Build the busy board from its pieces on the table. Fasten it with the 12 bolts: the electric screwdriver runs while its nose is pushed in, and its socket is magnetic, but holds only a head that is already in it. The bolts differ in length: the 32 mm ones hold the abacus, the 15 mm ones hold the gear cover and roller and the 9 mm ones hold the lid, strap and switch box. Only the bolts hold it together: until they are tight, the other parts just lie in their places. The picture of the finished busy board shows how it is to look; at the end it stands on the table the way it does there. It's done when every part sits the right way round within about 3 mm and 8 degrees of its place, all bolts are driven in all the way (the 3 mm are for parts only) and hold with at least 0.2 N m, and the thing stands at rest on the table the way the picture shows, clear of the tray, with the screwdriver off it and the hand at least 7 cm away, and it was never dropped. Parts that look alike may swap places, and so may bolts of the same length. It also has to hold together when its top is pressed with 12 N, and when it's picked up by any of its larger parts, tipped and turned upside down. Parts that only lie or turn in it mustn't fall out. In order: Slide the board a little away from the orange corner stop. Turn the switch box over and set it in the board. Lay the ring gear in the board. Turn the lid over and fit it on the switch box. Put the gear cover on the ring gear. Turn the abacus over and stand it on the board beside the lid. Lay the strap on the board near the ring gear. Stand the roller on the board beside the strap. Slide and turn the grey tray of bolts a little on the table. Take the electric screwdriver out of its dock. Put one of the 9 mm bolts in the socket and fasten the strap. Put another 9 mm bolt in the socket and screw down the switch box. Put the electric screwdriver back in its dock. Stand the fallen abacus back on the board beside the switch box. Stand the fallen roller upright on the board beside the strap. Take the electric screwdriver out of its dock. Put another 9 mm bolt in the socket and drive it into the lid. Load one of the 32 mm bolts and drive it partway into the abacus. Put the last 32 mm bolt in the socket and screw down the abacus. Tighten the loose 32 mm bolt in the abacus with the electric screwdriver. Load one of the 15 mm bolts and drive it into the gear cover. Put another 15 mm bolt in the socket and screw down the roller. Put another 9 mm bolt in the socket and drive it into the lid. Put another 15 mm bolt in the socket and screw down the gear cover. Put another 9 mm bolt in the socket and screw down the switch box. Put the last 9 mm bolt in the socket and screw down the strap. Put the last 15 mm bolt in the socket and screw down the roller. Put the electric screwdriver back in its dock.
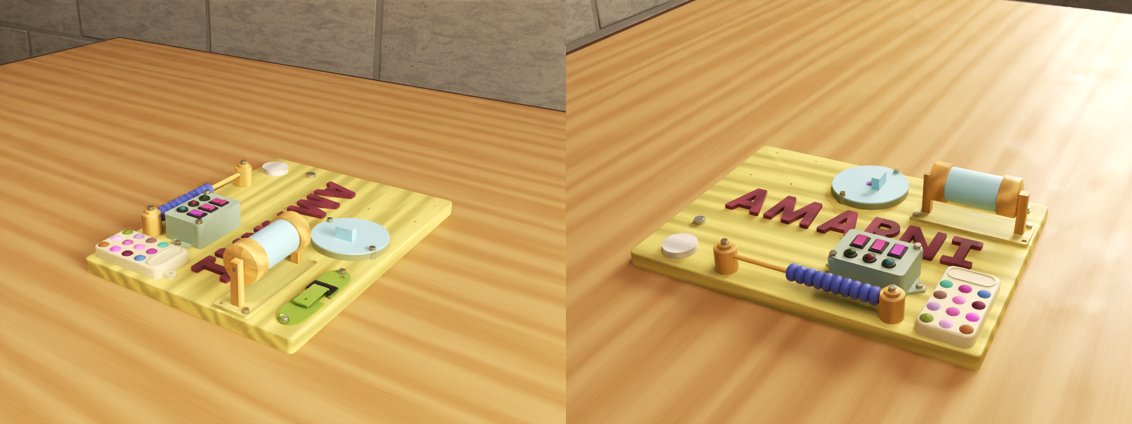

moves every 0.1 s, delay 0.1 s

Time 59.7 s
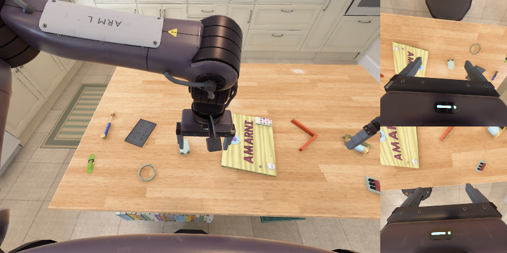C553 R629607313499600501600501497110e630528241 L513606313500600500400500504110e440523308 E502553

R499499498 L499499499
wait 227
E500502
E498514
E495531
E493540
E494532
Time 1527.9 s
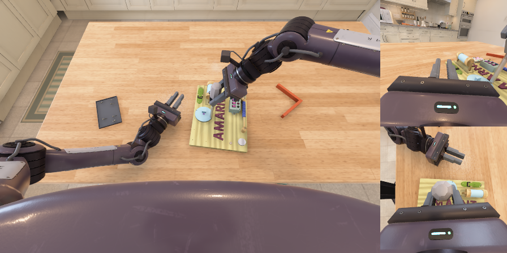C562 R523625345441581499500501600034e614547293 L493642365549500587587501451016e405599278 E500562

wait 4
R500498499
R500497499
R500496499
hold
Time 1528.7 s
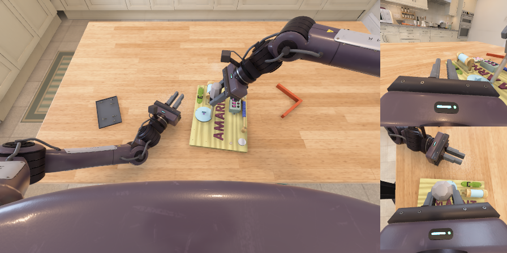C562 R523625345441581499500501600034e614547293 L493642365549500587587501451016e405599278 E500562

hold
R500499499
R500500499
R500501498
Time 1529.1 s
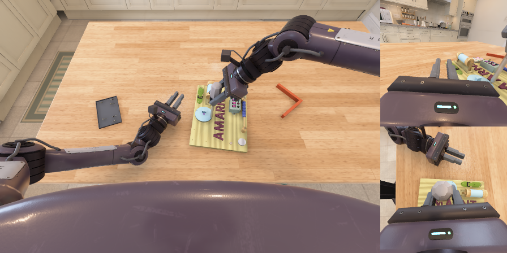C562 R523625345441581499500501600034e614547293 L493642365549500587587502451016e405599278 E500562

hold
R500500498
hold
hold
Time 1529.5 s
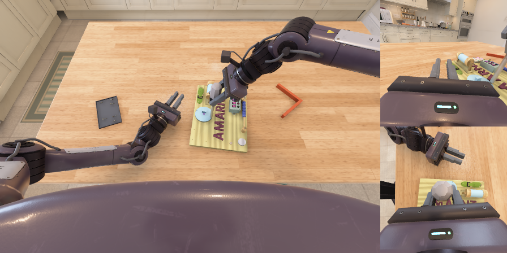C562 R523625345441581500500500600034e614547293 L493642365549500587587501451016e405599278 E500562

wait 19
L500499498
R500503499 L503500494497501502500
R500505499 L507501488494501504503
R501506498 L512503479489501507500
R501506497 L517505469484502510496
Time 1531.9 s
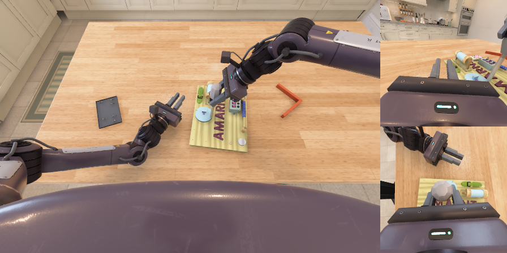C562 R523626345441581500500500600034e614548293 L495642363550505586587502450016e403598278 E500562

L521506462480503512500
L524507458478504514491
L523508458478504514500
R500506499 L521509459479503513500
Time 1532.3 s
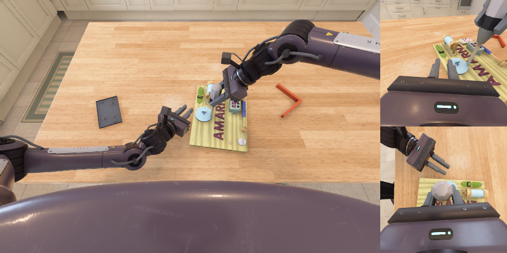C562 R523626345441581500500500600034e614548293 L504645348550537578584502446015e399593278 E500562

L516511468483502510500
R501506498 L511512478489502507500
L505513488494501504500
L502513495497500502500
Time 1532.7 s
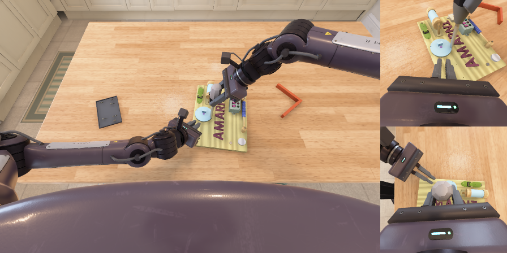C562 R523627345441581500500500600034e614548294 L511650334544562564582501442009e401593281 E500562

R500506498 L501510498
L500506499
L500503499
hold
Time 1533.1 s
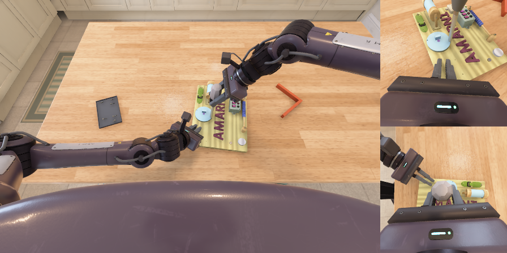C562 R523627345441581500500500600034e614548293 L511654333543565563582501442009e402595281 E500562

hold
hold
hold
hold
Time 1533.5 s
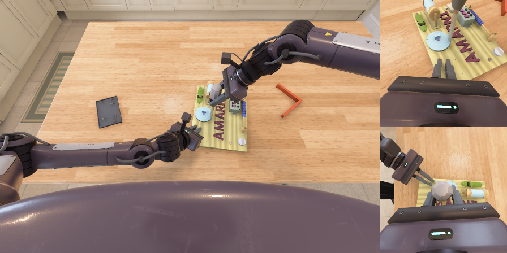C562 R523627345441581500500500600034e614548293 L511655333543565563582501442009e403595281 E500562

hold
hold
hold
R500506498
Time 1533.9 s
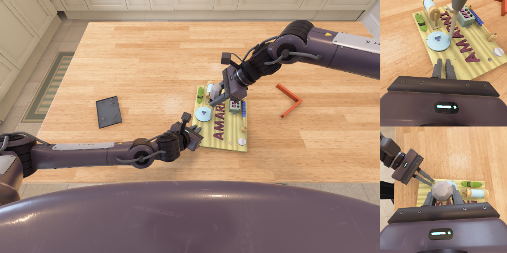C562 R523627345441581500500500600034e614548293 L511655333543565563582501442009e403595281 E500562

hold
hold
hold
hold
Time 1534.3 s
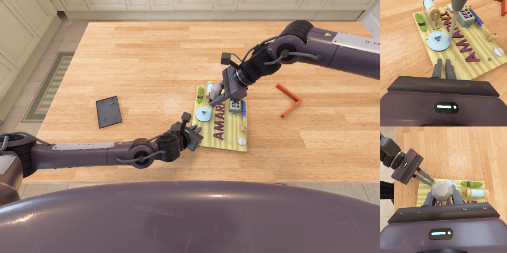C562 R523627345441581500500500600034e614548294 L511655333543565563582501442009e403595281 E500562

hold
hold
hold
hold
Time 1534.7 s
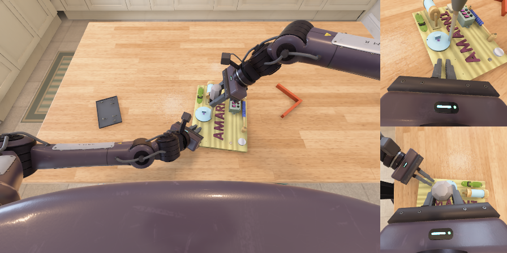C562 R523627345441581500500500600034e614548293 L511655333543565563582501442009e403595281 E500562

hold
hold
hold
R500505498
